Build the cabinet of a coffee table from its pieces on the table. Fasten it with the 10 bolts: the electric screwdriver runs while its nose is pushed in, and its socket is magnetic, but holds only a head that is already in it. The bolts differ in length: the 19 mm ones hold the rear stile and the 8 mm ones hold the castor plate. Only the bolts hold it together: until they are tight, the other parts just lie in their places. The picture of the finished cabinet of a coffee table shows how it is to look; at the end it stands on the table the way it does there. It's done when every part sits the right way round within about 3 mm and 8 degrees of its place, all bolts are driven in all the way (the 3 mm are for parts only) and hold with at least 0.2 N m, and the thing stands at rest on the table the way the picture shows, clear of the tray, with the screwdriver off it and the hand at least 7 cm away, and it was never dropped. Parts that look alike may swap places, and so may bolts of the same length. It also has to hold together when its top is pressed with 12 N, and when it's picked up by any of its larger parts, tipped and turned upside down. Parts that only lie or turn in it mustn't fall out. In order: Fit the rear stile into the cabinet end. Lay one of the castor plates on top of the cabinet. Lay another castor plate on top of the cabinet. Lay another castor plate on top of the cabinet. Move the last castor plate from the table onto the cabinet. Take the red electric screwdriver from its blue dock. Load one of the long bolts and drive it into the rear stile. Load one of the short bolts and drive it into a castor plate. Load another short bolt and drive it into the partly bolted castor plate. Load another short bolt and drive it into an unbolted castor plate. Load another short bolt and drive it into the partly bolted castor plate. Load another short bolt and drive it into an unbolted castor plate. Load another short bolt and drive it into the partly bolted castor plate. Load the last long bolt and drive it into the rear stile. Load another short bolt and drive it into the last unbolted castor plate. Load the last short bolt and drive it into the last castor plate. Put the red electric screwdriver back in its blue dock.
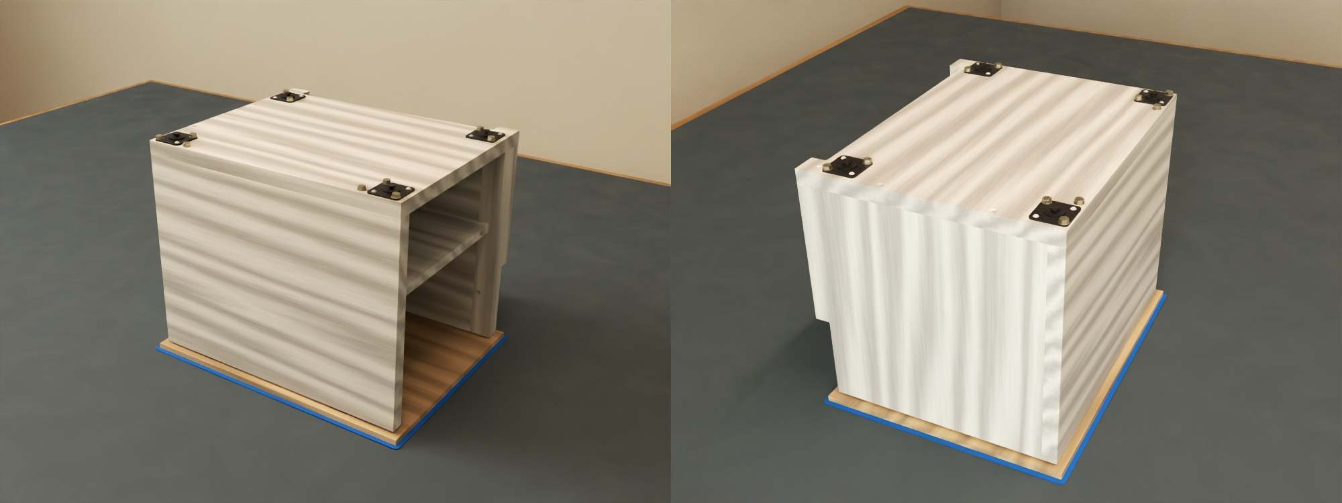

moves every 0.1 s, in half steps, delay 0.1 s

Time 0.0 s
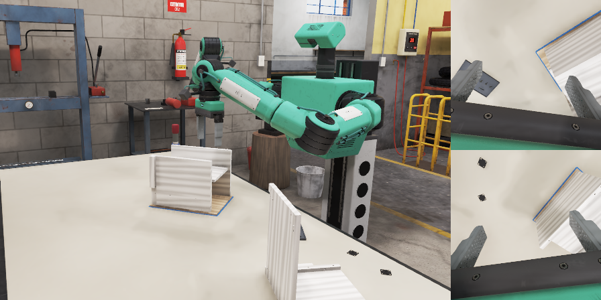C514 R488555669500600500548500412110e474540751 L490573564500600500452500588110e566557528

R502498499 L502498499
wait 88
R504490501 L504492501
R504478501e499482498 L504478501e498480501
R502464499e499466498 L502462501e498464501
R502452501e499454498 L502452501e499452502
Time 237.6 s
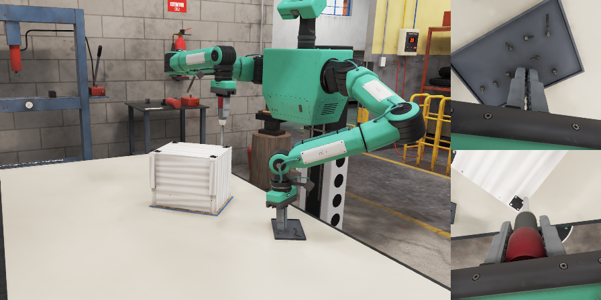C514 R500563629500600499449501586036e449518706 L549641554506600496437500423004e631550540

hold
R501508502
hold
hold
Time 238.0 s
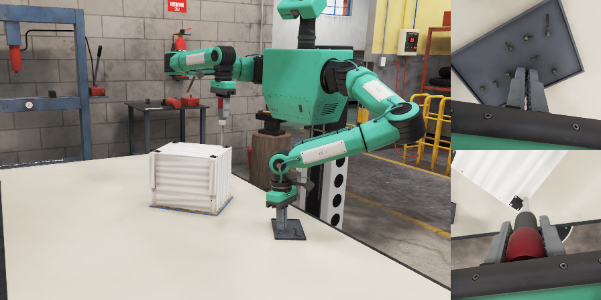C514 R500563629500600499449500586036e449518706 L549641554506600496437500423004e631550540

R501506504
hold
hold
R501508504
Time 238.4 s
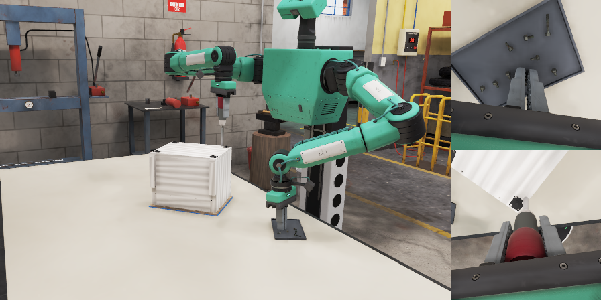C514 R500563629500600499449501586036e449518706 L549641554506600496437500423004e631550540

hold
hold
hold
hold
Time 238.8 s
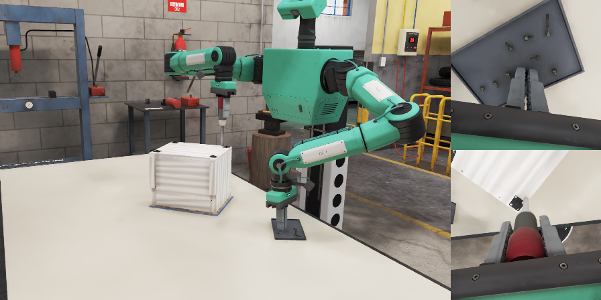C514 R500563629500600499449501586036e449518706 L549641554506600496437500423004e631550540

hold
hold
hold
hold
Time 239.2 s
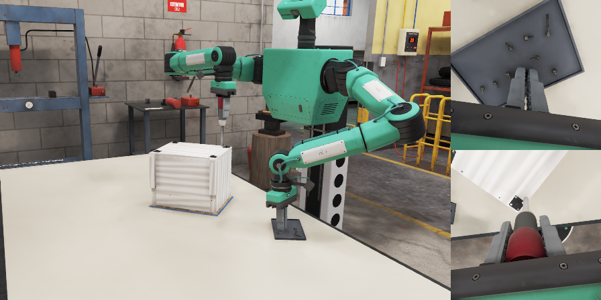C514 R500563629500600499449501586036e449518706 L549641554506600496437500423004e631550540

hold
hold
hold
hold
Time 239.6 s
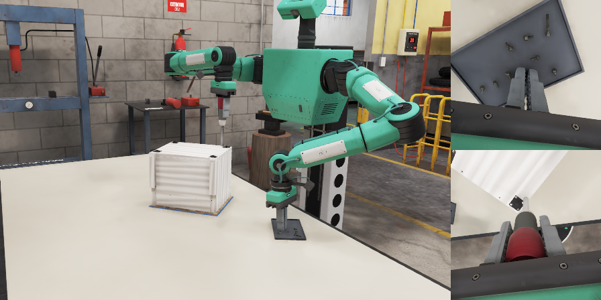C514 R500563629500600499449501586036e449518706 L549641554506600496437500423004e631550540

hold
hold
hold
hold
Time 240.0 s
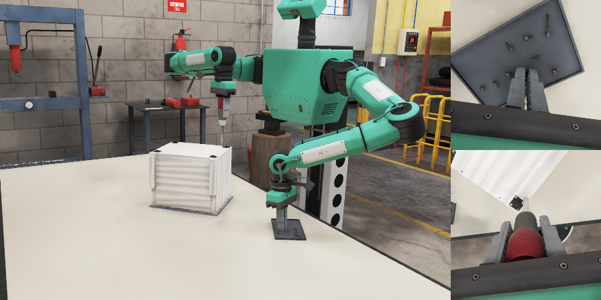C514 R500563629500600499449501586036e449518706 L549641554506600496437500423004e631550540

hold
hold
hold
hold
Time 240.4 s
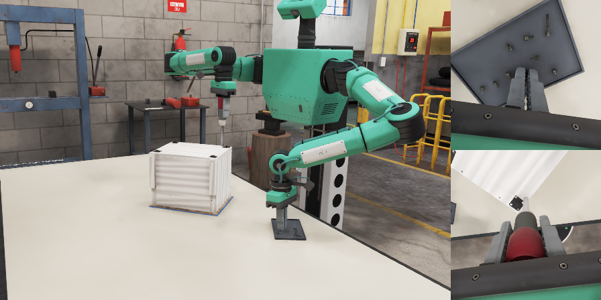C514 R500563629500600499449501586036e449518706 L549641554506600496437500423004e631550540

R501506504 L501500502500500500495
R501498504
R503488503
R503474503
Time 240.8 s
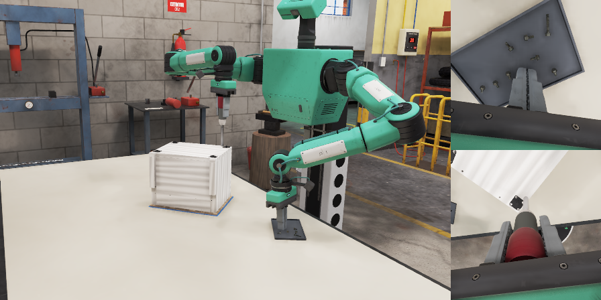C514 R500562629500600499449501586036e449518706 L549641554506600496437500423001e631550540

R503460503
R501460504
R501472504
R499486502 L501494502
